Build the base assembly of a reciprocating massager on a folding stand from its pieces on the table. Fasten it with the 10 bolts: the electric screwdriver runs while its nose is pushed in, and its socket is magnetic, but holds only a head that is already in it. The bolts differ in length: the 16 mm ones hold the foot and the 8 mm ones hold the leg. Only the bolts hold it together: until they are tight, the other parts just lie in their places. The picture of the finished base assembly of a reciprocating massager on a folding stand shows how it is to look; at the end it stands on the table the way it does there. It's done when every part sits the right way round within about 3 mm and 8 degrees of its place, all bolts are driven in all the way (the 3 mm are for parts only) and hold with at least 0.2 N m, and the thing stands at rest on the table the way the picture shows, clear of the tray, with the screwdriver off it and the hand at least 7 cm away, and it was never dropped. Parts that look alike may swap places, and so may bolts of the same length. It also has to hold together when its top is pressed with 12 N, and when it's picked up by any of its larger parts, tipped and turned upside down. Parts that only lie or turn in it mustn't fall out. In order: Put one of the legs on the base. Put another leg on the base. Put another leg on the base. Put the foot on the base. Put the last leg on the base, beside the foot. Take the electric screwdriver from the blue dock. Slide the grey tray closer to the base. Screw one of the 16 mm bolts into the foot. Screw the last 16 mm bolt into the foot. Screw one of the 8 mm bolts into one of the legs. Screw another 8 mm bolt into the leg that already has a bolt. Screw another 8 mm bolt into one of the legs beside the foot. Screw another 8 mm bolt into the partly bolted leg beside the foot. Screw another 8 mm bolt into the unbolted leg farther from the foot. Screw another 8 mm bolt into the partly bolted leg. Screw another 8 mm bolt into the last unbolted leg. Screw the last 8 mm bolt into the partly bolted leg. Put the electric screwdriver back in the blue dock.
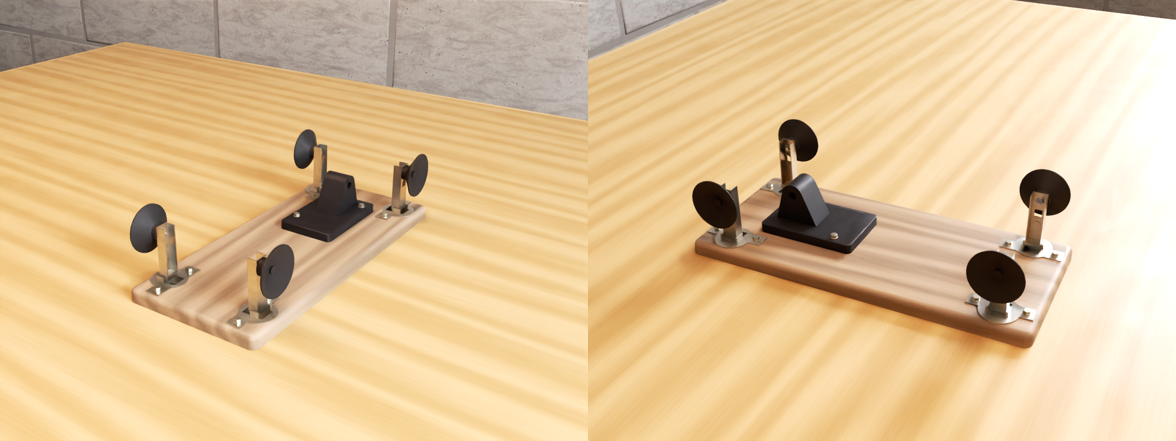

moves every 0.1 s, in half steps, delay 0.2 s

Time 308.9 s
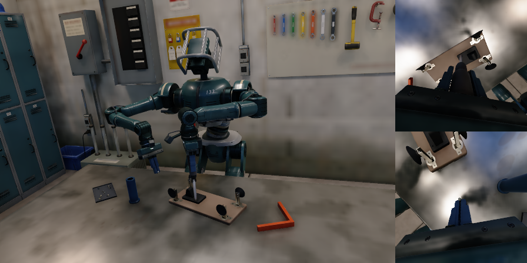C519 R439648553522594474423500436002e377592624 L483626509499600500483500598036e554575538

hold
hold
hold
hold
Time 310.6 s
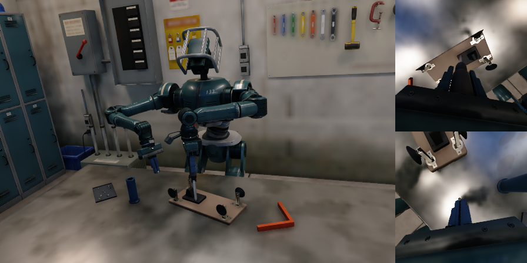C519 R439648553522594474423500436002e377592624 L483627510499600499483501598036e554576538

hold
hold
hold
hold
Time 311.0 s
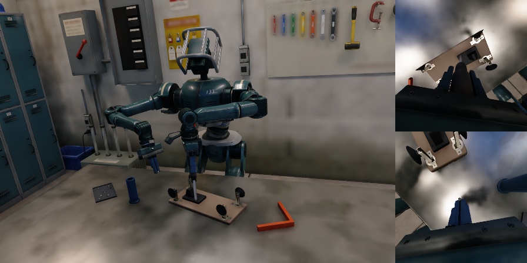C519 R439648553522594474423500436002e377592624 L483627510499600499483501598036e554576538

hold
hold
hold
hold
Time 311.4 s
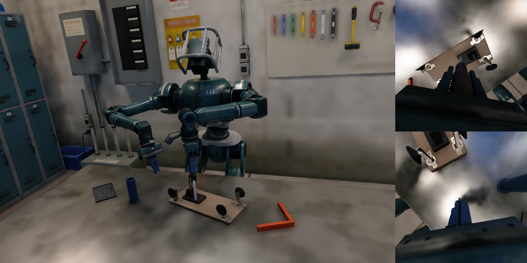C519 R439648553522594474423500436002e377592624 L483627510499600499483501598036e554576538

L500508500
hold
hold
L500508500
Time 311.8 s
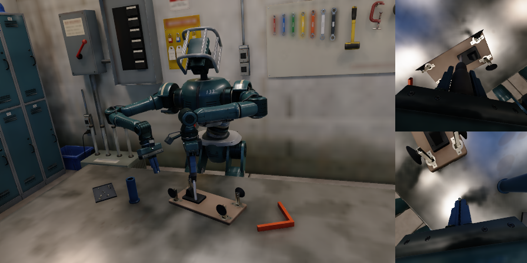C519 R439648553522594474423500436002e377592624 L483627510499600499483501598036e554576538

L500510500
hold
L499510498
hold
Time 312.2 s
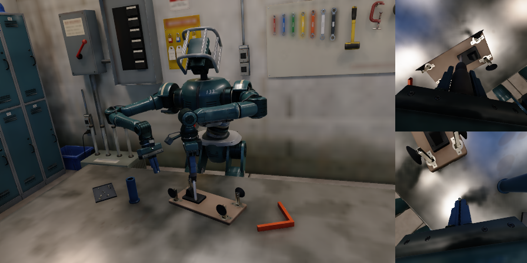C519 R439648553522594474423500436002e377592624 L483627510499600499483501598036e553576538

hold
L500510500
hold
hold
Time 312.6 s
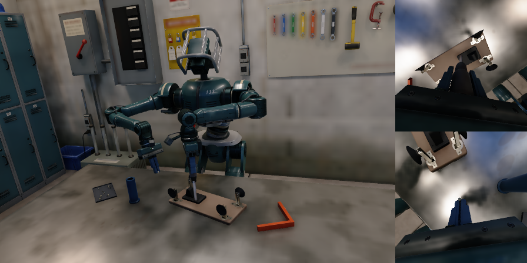C519 R439648553522594474423500436002e377592624 L483627509500600500483500598036e553576538

L500510500
hold
hold
hold
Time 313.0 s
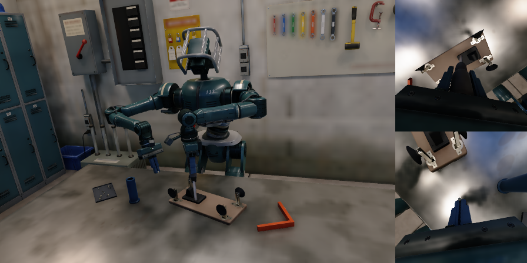C519 R439648553522594474423500436002e377592624 L483628510500600499483500598036e553576538

L500510500
hold
L501510502
hold
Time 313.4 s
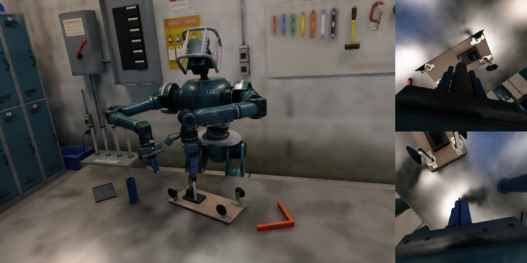C519 R439648553522594474423500436002e377592624 L483628510500600499483501598036e553576538

hold
hold
hold
hold
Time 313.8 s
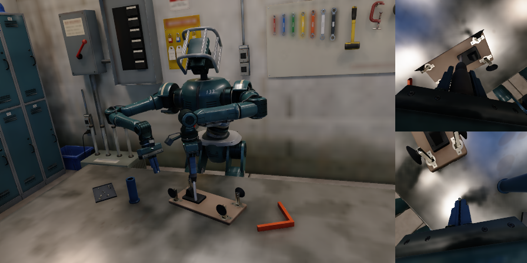C519 R439648553522594474423500436002e377592624 L483628510499600499483501598036e554576538

hold
hold
L500510500
hold
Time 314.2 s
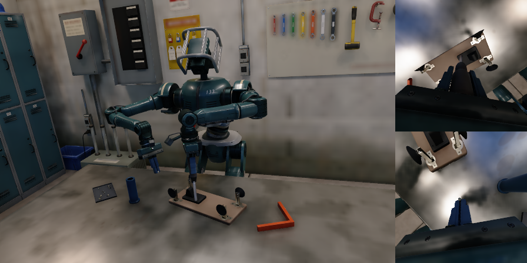C519 R439648553522594474423500436002e377592624 L483628510499600499483501598036e554576538

hold
hold
L501510502
hold
